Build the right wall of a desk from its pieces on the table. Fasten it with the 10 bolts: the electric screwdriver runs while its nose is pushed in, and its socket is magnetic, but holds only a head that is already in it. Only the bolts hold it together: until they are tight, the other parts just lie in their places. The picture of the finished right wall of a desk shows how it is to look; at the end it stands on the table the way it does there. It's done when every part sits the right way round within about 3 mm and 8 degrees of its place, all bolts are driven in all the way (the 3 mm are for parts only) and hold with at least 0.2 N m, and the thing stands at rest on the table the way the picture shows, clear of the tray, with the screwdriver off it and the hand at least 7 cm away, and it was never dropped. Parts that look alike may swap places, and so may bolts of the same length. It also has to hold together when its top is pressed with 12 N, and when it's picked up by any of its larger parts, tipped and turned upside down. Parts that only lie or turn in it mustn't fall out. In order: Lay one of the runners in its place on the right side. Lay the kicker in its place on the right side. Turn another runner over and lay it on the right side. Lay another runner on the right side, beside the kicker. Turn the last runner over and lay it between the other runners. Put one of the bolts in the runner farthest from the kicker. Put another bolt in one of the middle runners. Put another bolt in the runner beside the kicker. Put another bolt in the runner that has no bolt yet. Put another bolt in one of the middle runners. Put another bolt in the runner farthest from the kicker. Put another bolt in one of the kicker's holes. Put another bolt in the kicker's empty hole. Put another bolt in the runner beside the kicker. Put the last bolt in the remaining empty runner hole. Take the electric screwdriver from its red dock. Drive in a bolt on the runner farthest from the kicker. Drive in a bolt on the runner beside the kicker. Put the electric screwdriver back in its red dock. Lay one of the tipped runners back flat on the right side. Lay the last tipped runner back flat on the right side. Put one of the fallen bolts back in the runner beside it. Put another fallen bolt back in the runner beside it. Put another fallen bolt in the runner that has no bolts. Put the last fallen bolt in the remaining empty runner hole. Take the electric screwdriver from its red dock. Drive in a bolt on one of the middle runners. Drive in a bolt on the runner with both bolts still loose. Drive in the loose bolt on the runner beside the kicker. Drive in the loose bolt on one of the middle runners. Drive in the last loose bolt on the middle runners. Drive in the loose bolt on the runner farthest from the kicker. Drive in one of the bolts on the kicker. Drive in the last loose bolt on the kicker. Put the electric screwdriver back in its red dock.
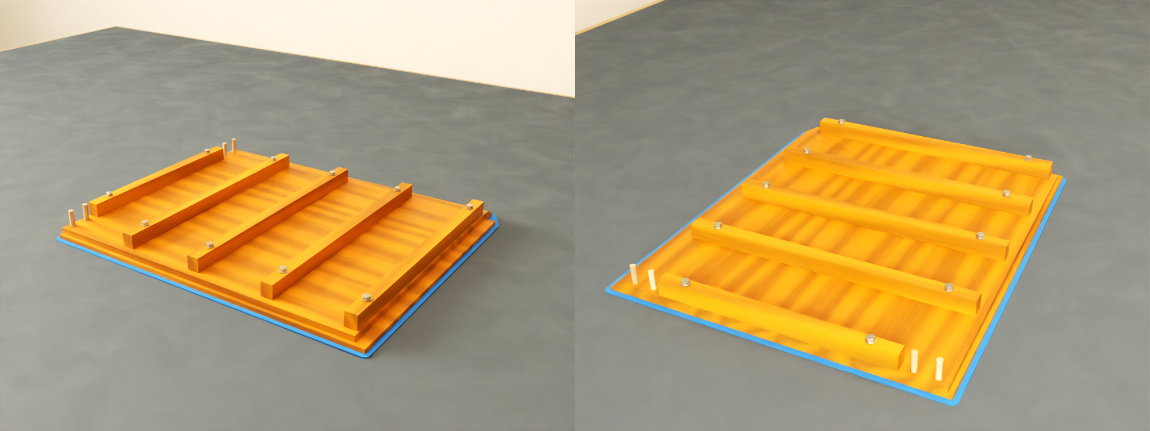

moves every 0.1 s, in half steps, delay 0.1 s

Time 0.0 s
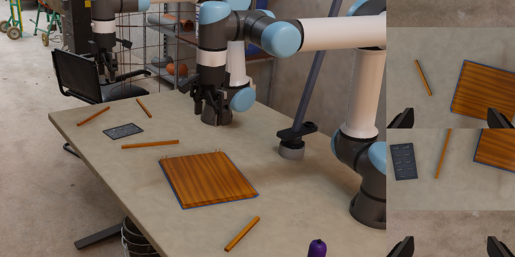C526 R432619589501600500555500416085 L515618505500600500445500584085

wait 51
L503502497500498500500
L509506492500494500500
L519514486500490500500
L534526475500482500500
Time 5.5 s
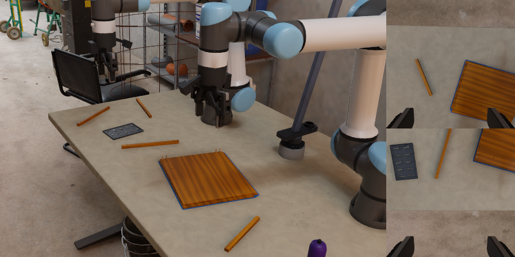C526 R432619589501600500555500416085 L517619504500600500443500582085

L546536464500474500500
L557542455500468500500
L561546451500464500500
L562548450500464500500
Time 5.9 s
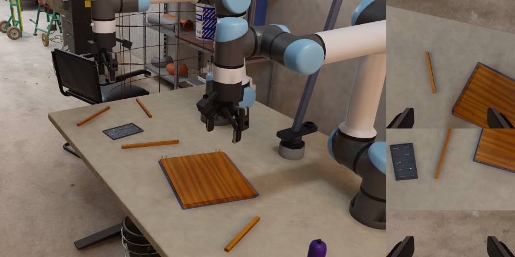C526 R432619589501600500555500416085 L527627496500600501427499569085

L561548451497464500500
L562548450497464500500
L562546450499464499500
L561546448499464499500
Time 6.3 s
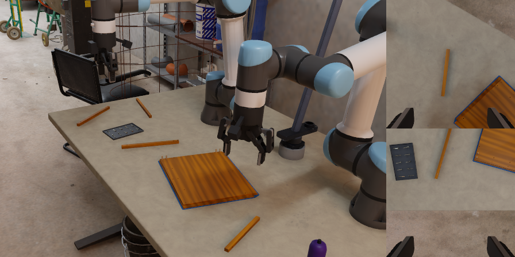C526 R432619589501600500555500416085 L541638484500600501411499546085

L560544450499464499500
L561546451500464500500
L561548451500464500500
L564550449499464499500
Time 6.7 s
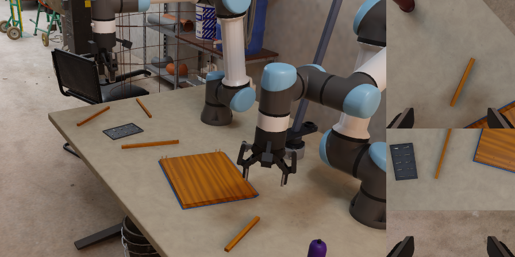C526 R432619589501600500555500416085 L554648473499600501402499520085

L564548449497464500500
L562546450497464500500
L561546451499464499500
L561546451499464499500
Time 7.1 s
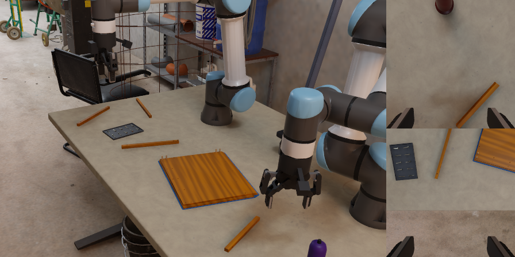C526 R432619589501600500555500416085 L567659462499600501400499492085

L561548451499464499500
L561548451499464499500
L561548451499464499500
L561550451499464499500
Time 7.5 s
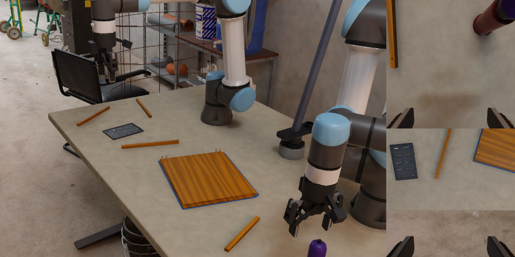C526 R432619589500600500555500416085 L581669451499600501406500465085

L561550451499464499500
L562548453499464499500
L561542454499466499500
L552538459499470499500
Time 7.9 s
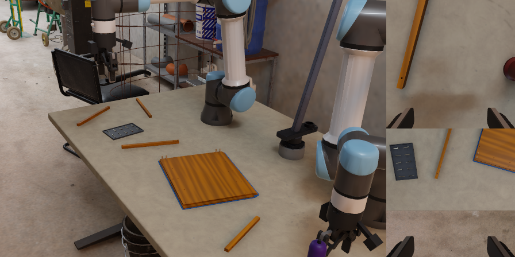C526 R432619589500600500555500416085 L594680441499600501419500441085

L542532463497474500500
L530522473497482500500
L516512485499490499500
L505504493
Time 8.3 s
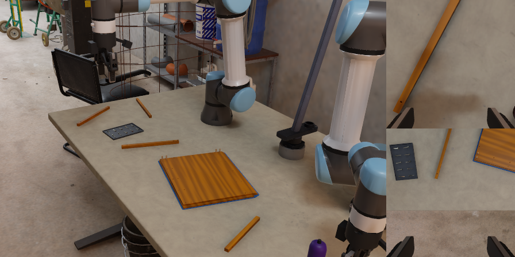C526 R432619589500600500555500416085 L602686434499600501430500428085

L500500497499500499500
hold
L500500500
hold
hold
